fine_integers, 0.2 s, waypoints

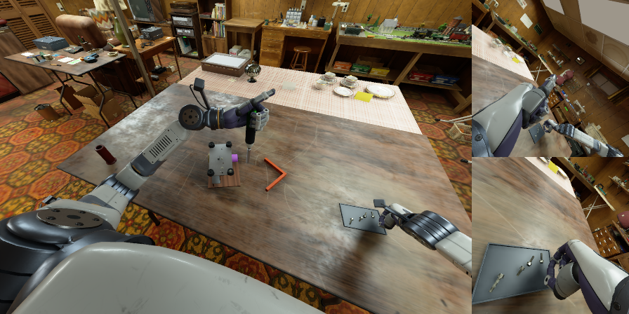R 523 -392 28, -1 0 -100, 94 -35 -1, 0, tips 18 43 106, 19 52 106, 7 45 63, -10 43 56, -22 42 51. L 485 70 380, -27 -96 -4, -96 27 -4, 0, tips 65 -95 79, 22 -35 63, 5 -32 65, -11 -31 64, -28 -42 73. Base. Head 22 49. Camera 123 29 650, 60 24 -76, 37 -93 0
52344,-39215,2766,-25756,-17896,39,0,1808,4288,10564,1935,5202,10647,665,4480,6259,-1030,4289,5597,-2165,4167,5081,48538,6977,37990,10060,-13806,10265,0,6536,-9520,7943,2230,-3522,6266,490,-3212,6480,-1108,-3094,6430,-2839,-4168,7333,0,0,0,3839,8618

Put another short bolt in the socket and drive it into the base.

52306,-39224,2769,-25753,-17896,17,36,2021,5836,9510,2230,3799,9724,664,4437,6304,-1045,4309,5575,-2118,4169,5071,49839,4049,39265,10137,-13842,10271,0,6407,-9598,7964,2202,-3866,5906,492,-3637,5803,-1180,-3430,5954,-2846,-4150,7175,1,1,0,3820,8622
